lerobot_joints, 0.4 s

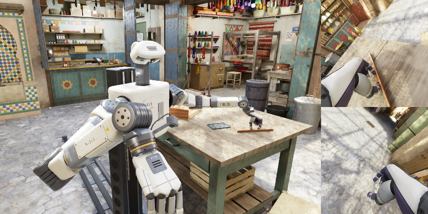R joints 59 65 -25 98 58 -96 30, 561 -460 252, 0 0 -100, 97 -26 0, 21, tips 15 22 125, 15 72 125, 7 43 75, -10 40 66, -21 39 59. L joints -24 67 37 75 54 -59 21, 391 771 21, 0 0 -100, -70 -71 0, 20, tips 15 -22 125, 15 -71 125, 7 -43 74, -10 -40 66, -22 -39 60. Torso joints 581. Base. Camera 807 -769 609, -62 74 -28, 77 64 -1
{"right_j1.pos": 58.7, "right_j2.pos": 64.6, "right_j3.pos": -25.0, "right_j4.pos": 98.2, "right_j5.pos": 58.2, "right_j6.pos": -95.7, "right_j7.pos": 29.5, "right_grip.pos": 22, "right_thumb_x.pos": 14.7, "right_thumb_y.pos": 22.0, "right_thumb_z.pos": 124.6, "right_index_x.pos": 14.8, "right_index_y.pos": 72.2, "right_index_z.pos": 125.3, "right_middle_x.pos": 6.7, "right_middle_y.pos": 43.4, "right_middle_z.pos": 74.6, "right_ring_x.pos": -9.9, "right_ring_y.pos": 40.0, "right_ring_z.pos": 66.2, "right_little_x.pos": -21.0, "right_little_y.pos": 38.8, "right_little_z.pos": 59.3, "left_j1.pos": -24.4, "left_j2.pos": 66.6, "left_j3.pos": 36.9, "left_j4.pos": 75.3, "left_j5.pos": 54.4, "left_j6.pos": -59.2, "left_j7.pos": 20.8, "left_grip.pos": 21, "left_thumb_x.pos": 14.7, "left_thumb_y.pos": -22.3, "left_thumb_z.pos": 124.5, "left_index_x.pos": 15.1, "left_index_y.pos": -71.3, "left_index_z.pos": 125.3, "left_middle_x.pos": 6.6, "left_middle_y.pos": -43.5, "left_middle_z.pos": 73.9, "left_ring_x.pos": -9.7, "left_ring_y.pos": -40.1, "left_ring_z.pos": 65.9, "left_little_x.pos": -21.6, "left_little_y.pos": -39.3, "left_little_z.pos": 59.7, "t1.pos": 580.6, "forward.pos": 0.0, "left.pos": 0.0, "turn_left.pos": 0.0}

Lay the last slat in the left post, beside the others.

{"right_j1.pos": 58.5, "right_j2.pos": 64.7, "right_j3.pos": -24.9, "right_j4.pos": 98.3, "right_j5.pos": 58.2, "right_j6.pos": -95.6, "right_j7.pos": 29.6, "right_grip.pos": 22, "right_thumb_x.pos": 14.8, "right_thumb_y.pos": 21.9, "right_thumb_z.pos": 124.6, "right_index_x.pos": 14.8, "right_index_y.pos": 72.1, "right_index_z.pos": 125.3, "right_middle_x.pos": 6.6, "right_middle_y.pos": 43.4, "right_middle_z.pos": 74.7, "right_ring_x.pos": -9.9, "right_ring_y.pos": 40.1, "right_ring_z.pos": 66.6, "right_little_x.pos": -21.0, "right_little_y.pos": 38.9, "right_little_z.pos": 59.3, "left_j1.pos": -23.6, "left_j2.pos": 67.7, "left_j3.pos": 33.9, "left_j4.pos": 76.9, "left_j5.pos": 53.7, "left_j6.pos": -59.1, "left_j7.pos": 24.5, "left_grip.pos": 21, "left_thumb_x.pos": 14.9, "left_thumb_y.pos": -22.7, "left_thumb_z.pos": 124.5, "left_index_x.pos": 15.0, "left_index_y.pos": -71.4, "left_index_z.pos": 125.3, "left_middle_x.pos": 6.6, "left_middle_y.pos": -43.5, "left_middle_z.pos": 73.9, "left_ring_x.pos": -9.7, "left_ring_y.pos": -40.1, "left_ring_z.pos": 66.0, "left_little_x.pos": -21.5, "left_little_y.pos": -39.3, "left_little_z.pos": 59.8, "t1.pos": 582.0, "forward.pos": 0.0, "left.pos": 0.0, "turn_left.pos": 0.0}
